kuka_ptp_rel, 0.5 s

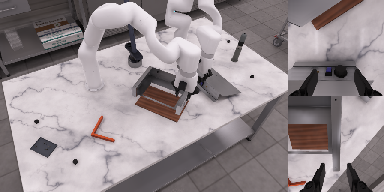R joints 55 25 -27 89 12 69 -96, 550 -10 211, 0 -1 -100, 85 53 -1, 50. L joints 53 -15 -43 152 -4 38 -74, 401 236 107, 0 -14 -99, -100 -2 1, 80. Camera 1110 -552 1049, -58 33 -75, 49 87 0

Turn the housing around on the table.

R: PTP_REL {A1 0.97, A2 1.93, A3 -0.69, A4 4.33, A5 2.09, A6 -6.09, A7 -1.39}
